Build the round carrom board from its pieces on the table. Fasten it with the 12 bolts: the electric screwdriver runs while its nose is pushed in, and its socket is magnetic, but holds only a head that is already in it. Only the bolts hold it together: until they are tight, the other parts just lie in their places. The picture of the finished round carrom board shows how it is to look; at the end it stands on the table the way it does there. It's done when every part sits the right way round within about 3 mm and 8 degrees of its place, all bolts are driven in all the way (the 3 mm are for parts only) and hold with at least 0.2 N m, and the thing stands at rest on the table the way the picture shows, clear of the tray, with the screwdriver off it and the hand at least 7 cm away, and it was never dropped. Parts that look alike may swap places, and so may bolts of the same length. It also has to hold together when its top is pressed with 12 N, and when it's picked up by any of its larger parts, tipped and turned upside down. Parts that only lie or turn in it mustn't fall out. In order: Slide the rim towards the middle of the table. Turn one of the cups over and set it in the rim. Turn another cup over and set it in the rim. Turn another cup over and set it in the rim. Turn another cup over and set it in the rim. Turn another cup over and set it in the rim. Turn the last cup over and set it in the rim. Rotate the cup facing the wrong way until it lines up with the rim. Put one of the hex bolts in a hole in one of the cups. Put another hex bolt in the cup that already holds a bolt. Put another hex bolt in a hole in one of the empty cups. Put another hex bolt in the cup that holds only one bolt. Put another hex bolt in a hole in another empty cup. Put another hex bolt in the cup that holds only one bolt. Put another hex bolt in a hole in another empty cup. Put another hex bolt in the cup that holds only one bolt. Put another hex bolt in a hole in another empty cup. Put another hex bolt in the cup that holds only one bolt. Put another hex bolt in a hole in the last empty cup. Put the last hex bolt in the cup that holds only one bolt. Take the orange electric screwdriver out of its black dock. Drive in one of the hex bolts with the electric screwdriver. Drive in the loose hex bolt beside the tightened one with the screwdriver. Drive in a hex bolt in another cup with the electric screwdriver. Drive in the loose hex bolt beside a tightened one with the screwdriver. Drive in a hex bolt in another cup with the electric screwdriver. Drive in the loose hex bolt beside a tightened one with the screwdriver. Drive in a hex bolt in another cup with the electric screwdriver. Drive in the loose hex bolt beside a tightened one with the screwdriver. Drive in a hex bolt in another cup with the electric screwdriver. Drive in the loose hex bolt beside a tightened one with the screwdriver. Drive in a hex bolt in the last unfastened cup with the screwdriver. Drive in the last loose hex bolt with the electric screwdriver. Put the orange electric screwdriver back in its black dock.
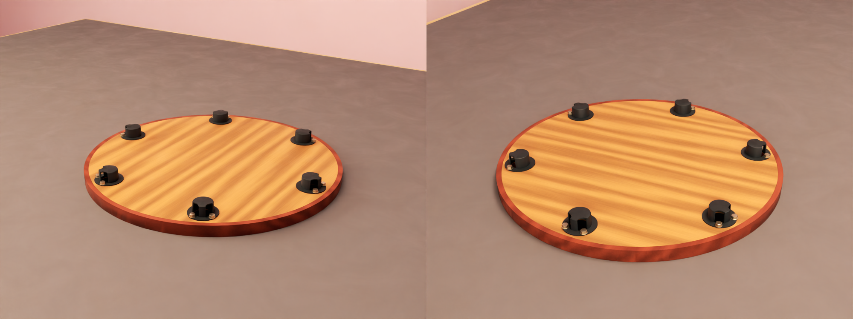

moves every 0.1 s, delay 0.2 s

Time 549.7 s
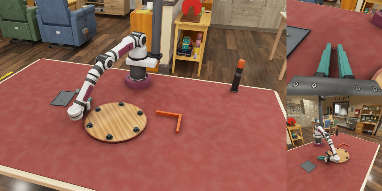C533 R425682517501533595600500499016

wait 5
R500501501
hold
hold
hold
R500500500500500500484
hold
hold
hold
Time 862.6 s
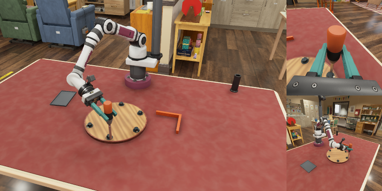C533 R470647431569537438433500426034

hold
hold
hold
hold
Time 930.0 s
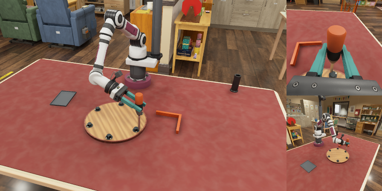C533 R503647448583538459456500410034

hold
hold
R500503500
hold
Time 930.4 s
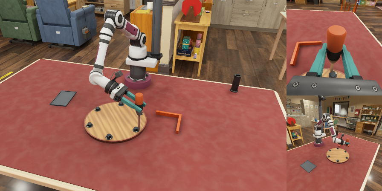C533 R503647448583538459456500410034

hold
hold
hold
hold
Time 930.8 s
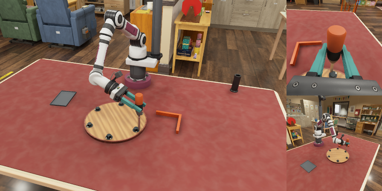C533 R502648448583538459456500410034

hold
hold
hold
hold
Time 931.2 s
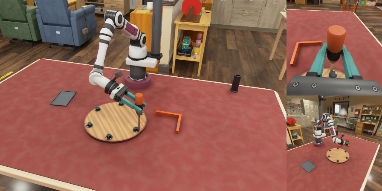C533 R502648448583538459456500410034

hold
R500503500
hold
hold
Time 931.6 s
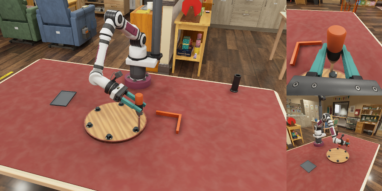C533 R502648448583538459456500410034

hold
R501503501
hold
hold
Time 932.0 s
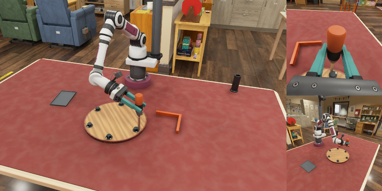C533 R502648448583538459456500410034

hold
R500503500
hold
hold
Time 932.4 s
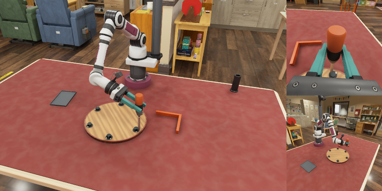C533 R503648448583538459456499410034

R500503500500501500500
hold
hold
hold
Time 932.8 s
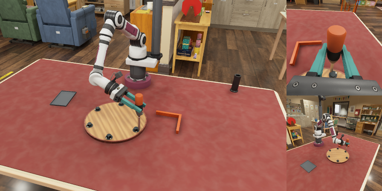C533 R502648448583538459456500410034

hold
hold
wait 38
R501501500
R502499500500500501500
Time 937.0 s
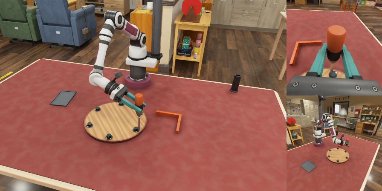C533 R502648448583538459456500410034

R503499501
R504500501500500502500
R506502501499500503500
R509503501499500505500
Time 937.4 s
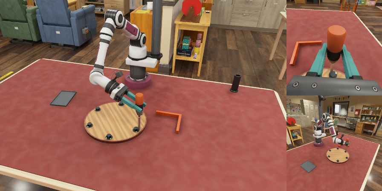C533 R503648448582539459456499410034

R511503501499500507500
R513503502499500508500
R513504502499500508500
R513505502499499508500
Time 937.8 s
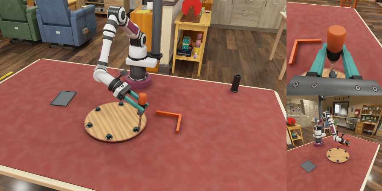C533 R506648448578547458456493411034

R513505503499499508500
R513504503498499508500
R513505503499499508500
R512505502499500507500
